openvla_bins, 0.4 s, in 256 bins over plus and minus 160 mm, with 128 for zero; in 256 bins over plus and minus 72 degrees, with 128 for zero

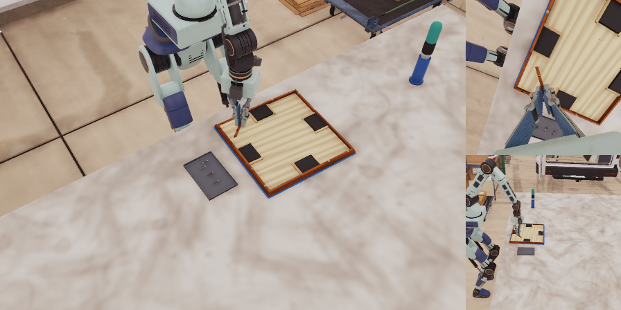R 24 -106 1404, 2 63 77, 95 23 -21, 5. Base. Camera 1099, -1 -63 -78

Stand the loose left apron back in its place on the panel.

111 105 156 129 160 168 0 128 128 128
